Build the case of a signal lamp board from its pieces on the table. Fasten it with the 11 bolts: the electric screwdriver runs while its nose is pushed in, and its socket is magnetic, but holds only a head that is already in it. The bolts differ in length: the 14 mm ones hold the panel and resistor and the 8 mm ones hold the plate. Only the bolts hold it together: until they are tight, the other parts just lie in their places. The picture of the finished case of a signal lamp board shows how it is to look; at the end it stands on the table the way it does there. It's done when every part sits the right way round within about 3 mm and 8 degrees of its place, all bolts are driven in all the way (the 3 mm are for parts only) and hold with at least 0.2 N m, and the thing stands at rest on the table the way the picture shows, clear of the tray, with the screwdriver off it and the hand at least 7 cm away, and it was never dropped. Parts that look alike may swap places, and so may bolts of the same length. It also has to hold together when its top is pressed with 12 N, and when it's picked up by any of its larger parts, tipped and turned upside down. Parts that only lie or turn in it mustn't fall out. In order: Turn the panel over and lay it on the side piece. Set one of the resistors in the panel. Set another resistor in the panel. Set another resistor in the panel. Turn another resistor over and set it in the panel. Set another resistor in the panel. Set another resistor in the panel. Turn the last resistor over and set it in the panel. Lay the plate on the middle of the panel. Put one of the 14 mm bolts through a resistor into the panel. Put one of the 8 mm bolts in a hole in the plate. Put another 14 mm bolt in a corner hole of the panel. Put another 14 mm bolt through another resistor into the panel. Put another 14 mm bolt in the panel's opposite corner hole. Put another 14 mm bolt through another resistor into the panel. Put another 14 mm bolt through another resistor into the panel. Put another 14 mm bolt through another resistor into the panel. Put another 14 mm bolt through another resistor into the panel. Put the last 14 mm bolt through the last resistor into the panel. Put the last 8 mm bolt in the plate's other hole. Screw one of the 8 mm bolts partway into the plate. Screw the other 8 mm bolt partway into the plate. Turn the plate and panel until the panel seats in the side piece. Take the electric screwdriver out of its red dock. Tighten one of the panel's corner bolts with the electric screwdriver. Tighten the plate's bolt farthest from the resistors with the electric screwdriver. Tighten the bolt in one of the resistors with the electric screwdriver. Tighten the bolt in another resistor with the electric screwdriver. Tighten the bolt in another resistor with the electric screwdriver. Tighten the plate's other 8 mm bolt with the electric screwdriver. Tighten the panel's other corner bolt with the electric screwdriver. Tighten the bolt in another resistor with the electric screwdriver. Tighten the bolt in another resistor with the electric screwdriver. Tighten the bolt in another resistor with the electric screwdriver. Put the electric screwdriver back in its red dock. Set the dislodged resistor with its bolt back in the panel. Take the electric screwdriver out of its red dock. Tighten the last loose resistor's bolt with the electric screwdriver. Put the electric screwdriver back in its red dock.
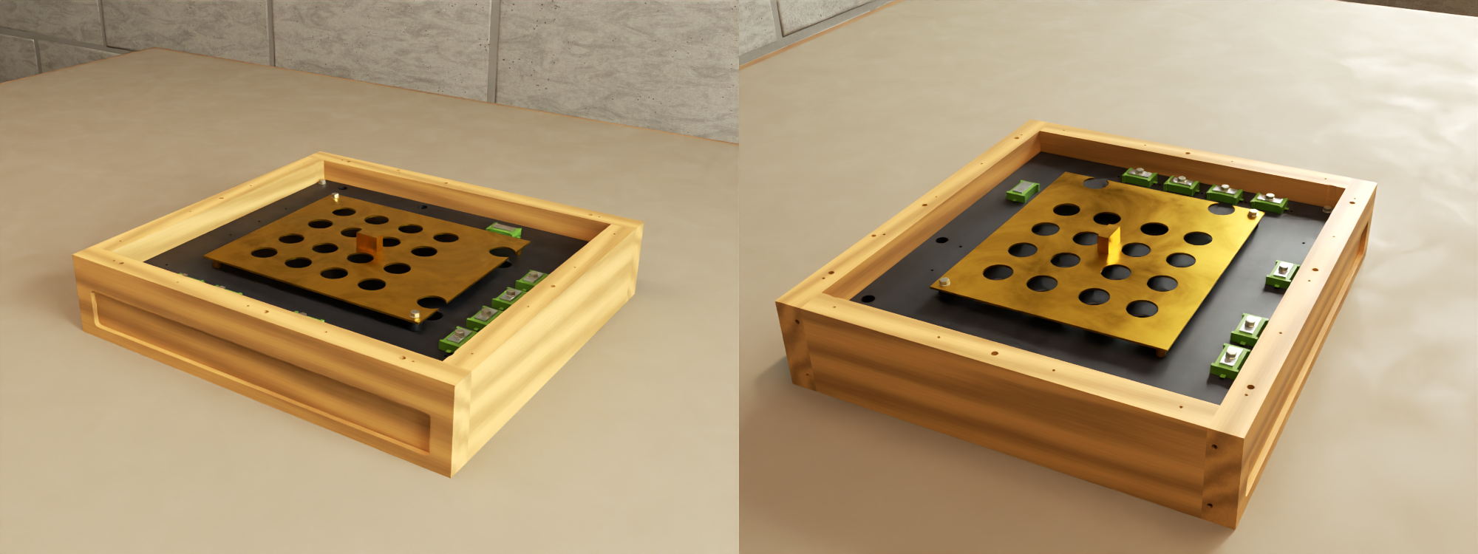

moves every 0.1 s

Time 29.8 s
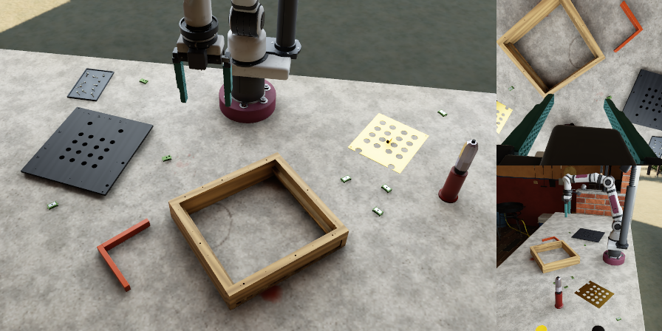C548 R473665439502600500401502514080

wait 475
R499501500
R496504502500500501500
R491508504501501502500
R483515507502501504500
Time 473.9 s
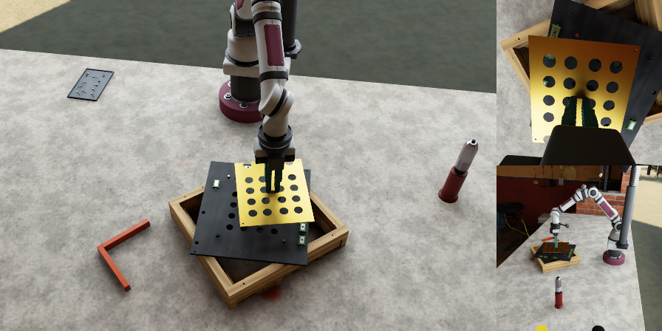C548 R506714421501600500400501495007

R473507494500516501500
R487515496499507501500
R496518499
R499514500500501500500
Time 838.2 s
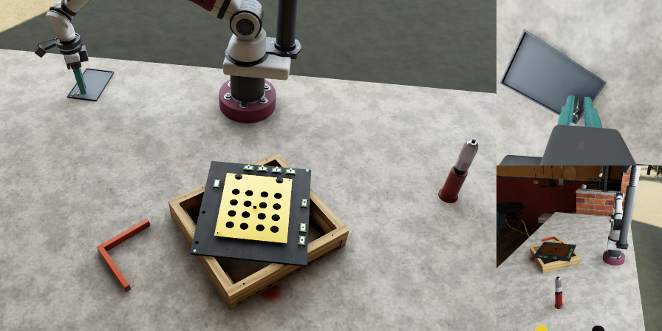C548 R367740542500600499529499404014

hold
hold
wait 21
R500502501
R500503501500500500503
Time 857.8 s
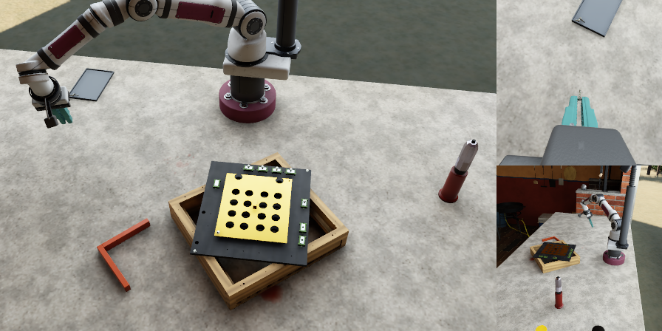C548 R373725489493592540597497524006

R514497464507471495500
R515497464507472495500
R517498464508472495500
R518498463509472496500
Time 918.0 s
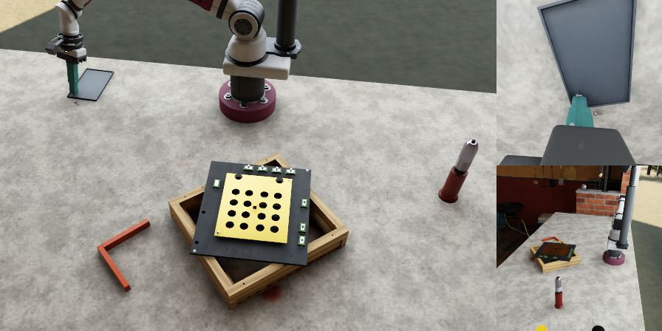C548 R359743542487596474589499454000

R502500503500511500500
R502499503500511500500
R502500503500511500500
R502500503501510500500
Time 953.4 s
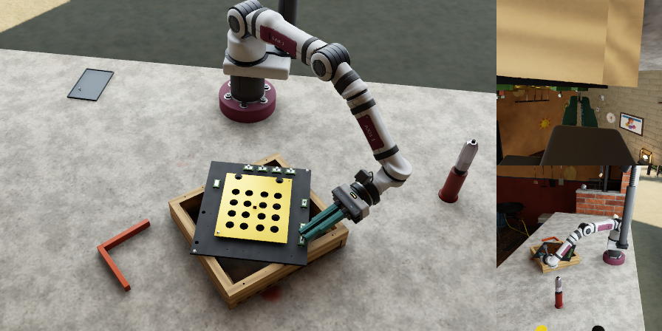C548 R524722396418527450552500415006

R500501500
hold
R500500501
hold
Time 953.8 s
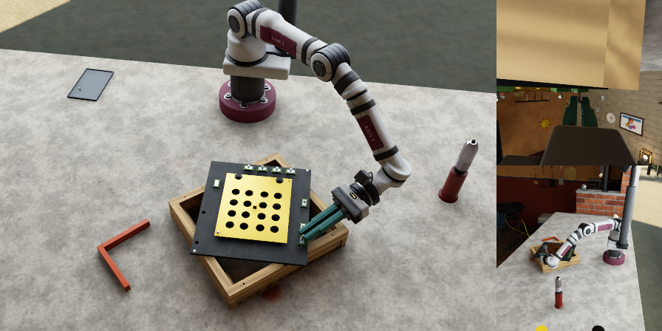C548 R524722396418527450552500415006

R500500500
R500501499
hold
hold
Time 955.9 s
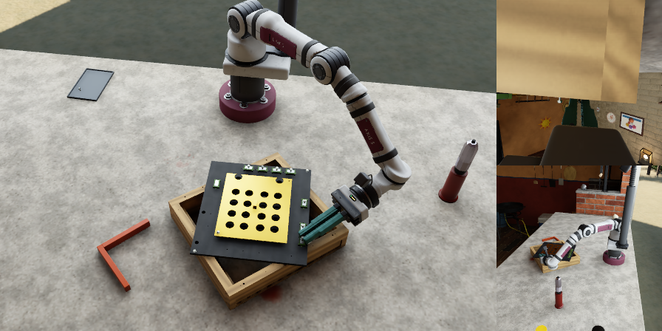C548 R524724396417526450552500414006

hold
hold
hold
R500498500
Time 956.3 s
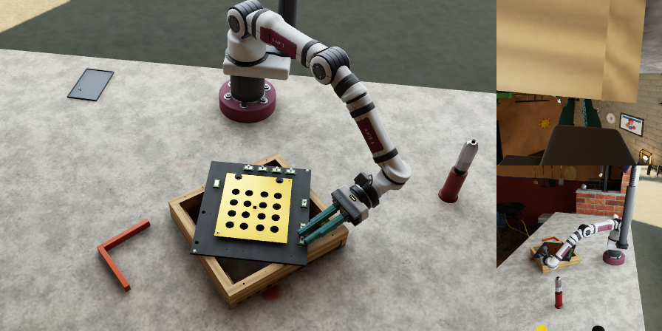C548 R524724396417527450552500414013

R500494500
R500491500
R500490500
R500493500
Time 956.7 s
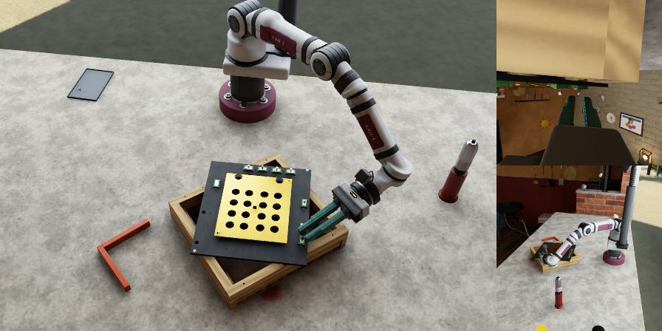C548 R524720396418527450552500415013

hold
hold
hold
hold
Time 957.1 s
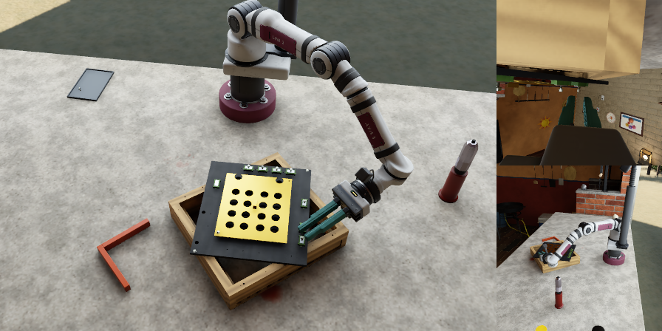C548 R524720396418527450552500414013

hold
hold
hold
hold
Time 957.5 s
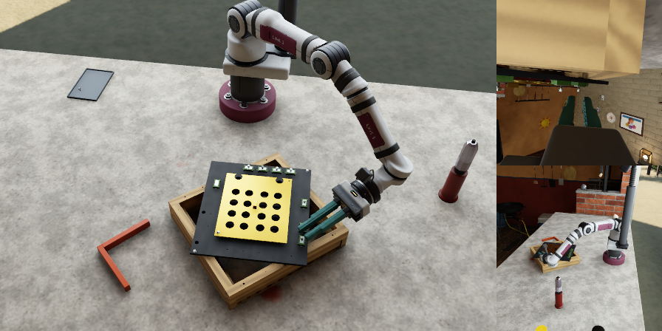C548 R524720396417527450552500414013

hold
hold
hold
hold
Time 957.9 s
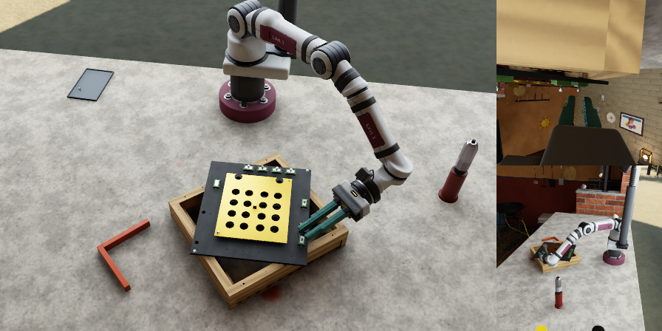C548 R524720396418527450552500414013

hold
hold
hold
hold
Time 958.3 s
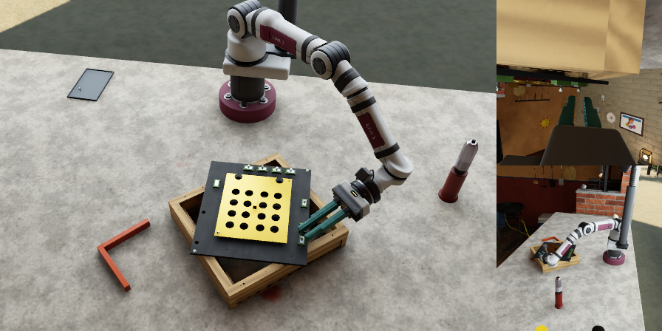C548 R524720396418527450552500414013

hold
hold
hold
hold
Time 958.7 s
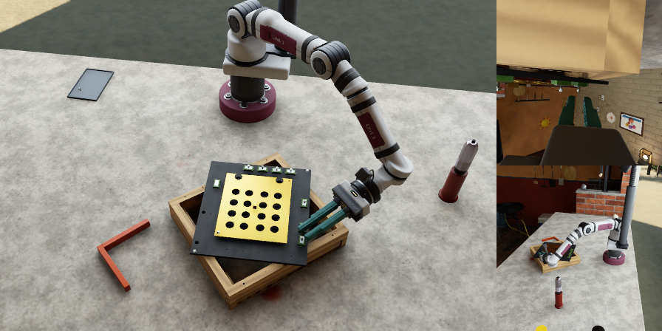C548 R524720396418527450552500414013

hold
hold
hold
hold
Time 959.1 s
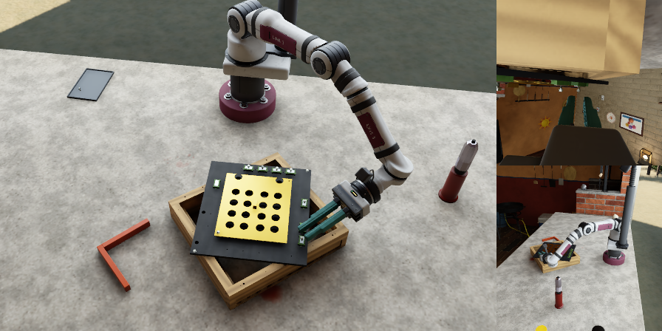C548 R524720396418527450552500414013

hold
hold
hold
hold
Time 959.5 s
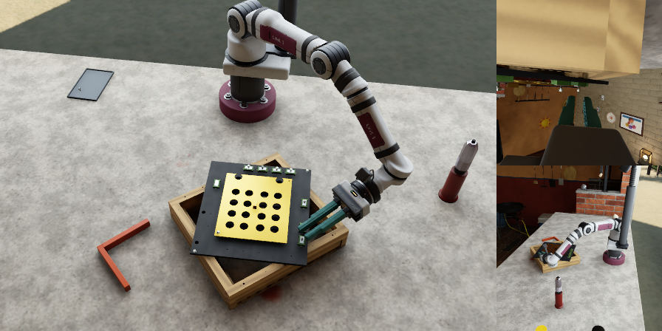C548 R524720396418527450552500414013

hold
hold
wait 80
R500498500
R500490500
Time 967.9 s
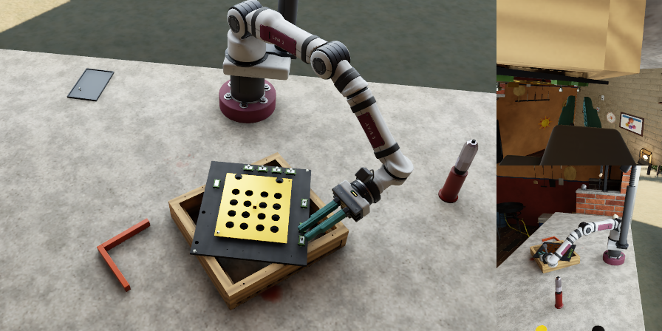C548 R524720396418527450552500414013

R495484499501501499500
R479487496503505498500
R463494494505509496500
R453500495507511495500
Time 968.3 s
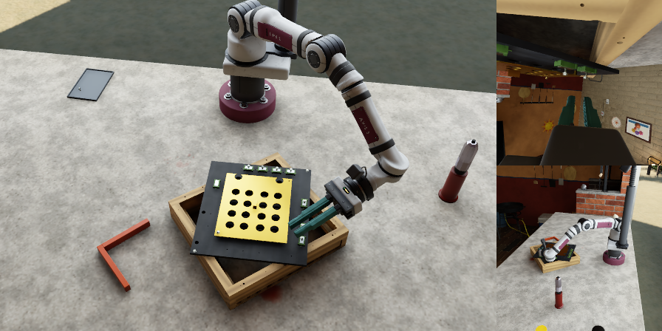C548 R516715395415531457546502411013

R449503497508511495500
R447505499507511494500
R446505501507511494500
R446504503507511493500
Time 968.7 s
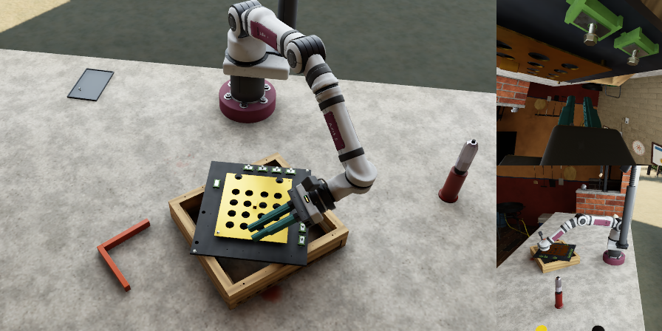C548 R496716394413541473533508406013

R447503505506511493500
R449503508505511493500
R450504509505511492500
R450504511505511492500
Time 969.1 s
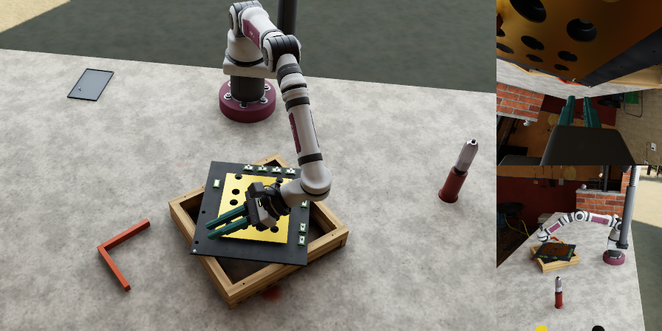C548 R471718396416554493517515403013

R450505513504510492500
R451505515503510492500
R451505516503510492500
R453504517503510492500
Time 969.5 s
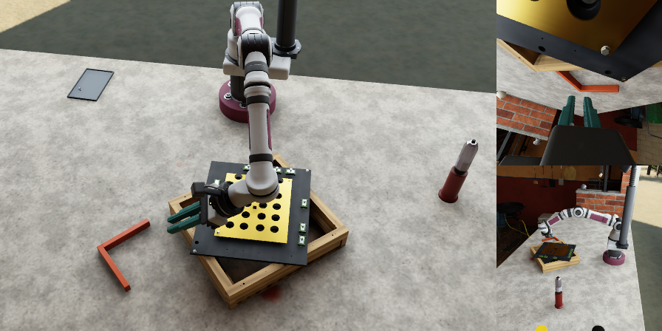C548 R450720402424564509504519402013

R454503519502510491500
R455503522501510491500
R455503525500509492500
R456503527500509492500
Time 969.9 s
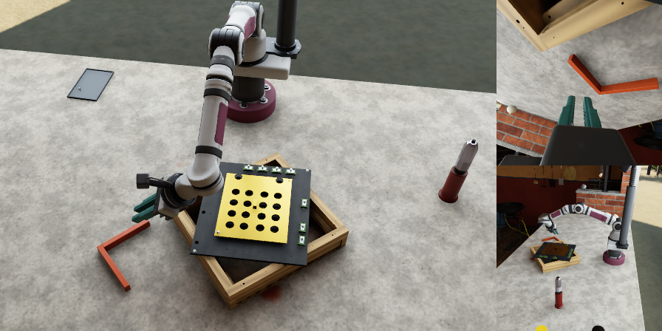C548 R432722410434572519494521402013

R457504528500509492504
R458504529499510492500
R459504530498510492500
R461503531498509492497
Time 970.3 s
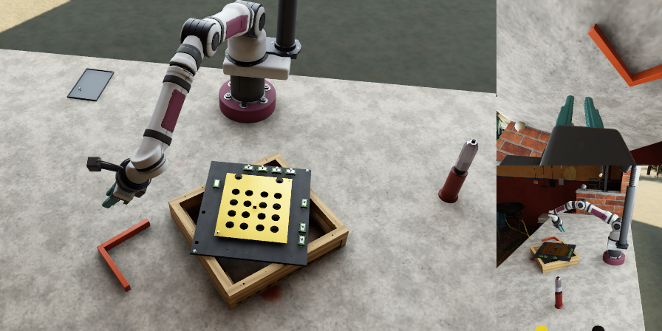C548 R414723422447580527483521404017

R463503533498509493500
R465504536497509493500
R466504537497509493500
R467503539496509493500
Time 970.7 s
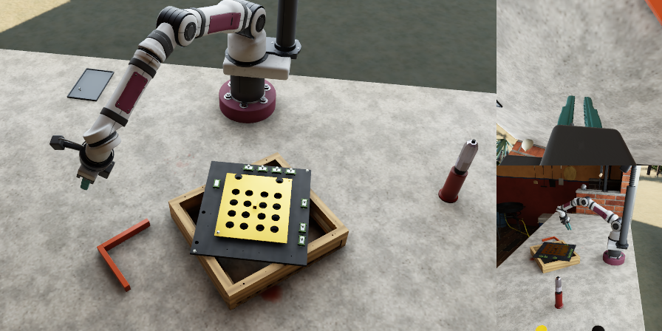C548 R396725438462588530471519406014

R467502540496509494500
R469503539496509494500
R472503540495510495500
R473503542495510495500
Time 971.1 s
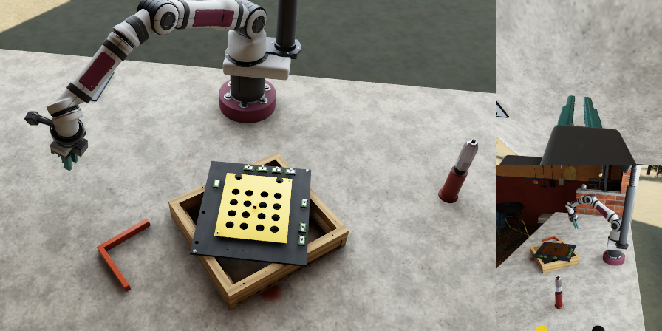C548 R384726452473592528462517409014

R474502544495509495500
R476503545494509496500
R479503545494510497500
R481503546494510497500
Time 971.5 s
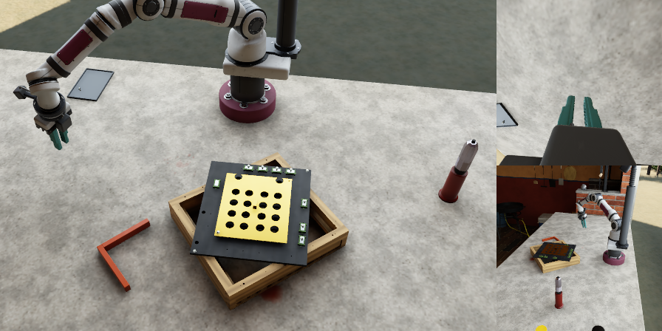C548 R372728473484596522448511415014

R483504547494509497500
R484504547494509498500
R486503548494510498500
R488502549494510499500
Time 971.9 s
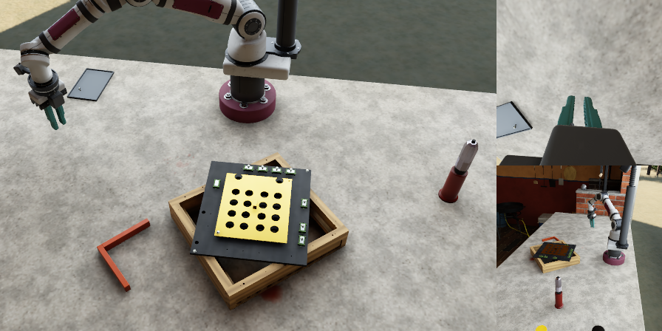C548 R365729494491599514437505422014

R489502548494510499500
R491502549494510499500
R494503550494510500500
R496503550494511501500
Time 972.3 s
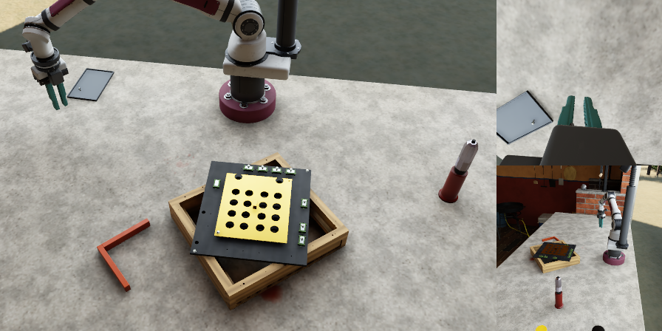C548 R361730515494600505426499432014

R496504549495511501500
R498504549495510501500
R501504548495510502500
R504504547495510502500
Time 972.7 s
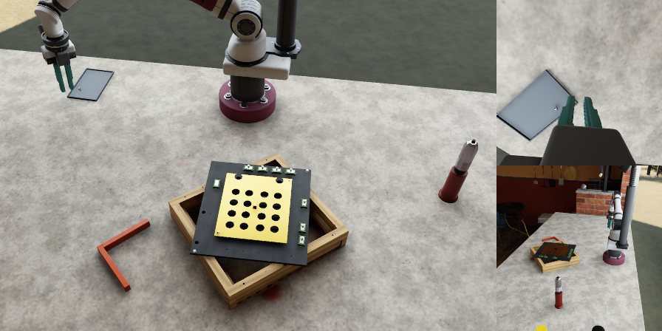C548 R360732536492600497417492445014

R506506542496509502500
R504512528498506501500
R502516513499503500500
R500515505
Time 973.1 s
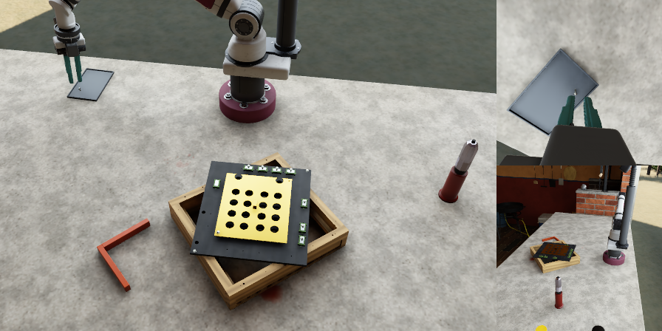C548 R361737548490599493412488454014

R501512501
R500507500
hold
hold
